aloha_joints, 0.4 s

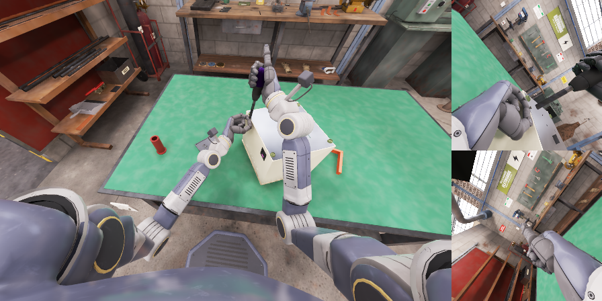R joints -10 29 -4 106 28 -39 76, 578 15 1152, 35 92 15, 93 -36 3, 0, tips 65 95 80, 21 41 76, 5 35 69, -11 33 67, -29 46 75. L joints 21 12 -47 90 49 -5 54, 568 -38 953, 38 -92 10, -92 -38 1, 0, tips 17 -40 106, 19 -51 108, 7 -44 66, -10 -42 59, -22 -41 53. Torso joints 530. Base. Camera 105 10 1380, 57 7 -82, 13 -99 0
[0.366, 0.215, -0.823, 1.577, 0.858, -0.092, 0.941, 0.00, 0.017, -0.040, 0.106, 0.019, -0.051, 0.108, 0.007, -0.044, 0.066, -0.010, -0.042, 0.059, -0.022, -0.041, 0.053, -0.180, 0.508, -0.070, 1.842, 0.497, -0.681, 1.321, 0.00, 0.065, 0.095, 0.080, 0.021, 0.041, 0.076, 0.005, 0.035, 0.069, -0.011, 0.033, 0.067, -0.029, 0.046, 0.075, 0.530, 0.000, 0.000, 0.000]

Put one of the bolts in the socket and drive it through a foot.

[0.349, 0.213, -0.808, 1.577, 0.847, -0.091, 0.948, 0.00, 0.018, -0.043, 0.105, 0.020, -0.048, 0.105, 0.007, -0.044, 0.066, -0.011, -0.042, 0.058, -0.021, -0.041, 0.053, -0.179, 0.511, -0.070, 1.844, 0.495, -0.687, 1.321, 0.00, 0.065, 0.096, 0.079, 0.021, 0.041, 0.073, 0.005, 0.037, 0.066, -0.011, 0.034, 0.064, -0.029, 0.045, 0.074, 0.530, 0.000, 0.000, 0.000]
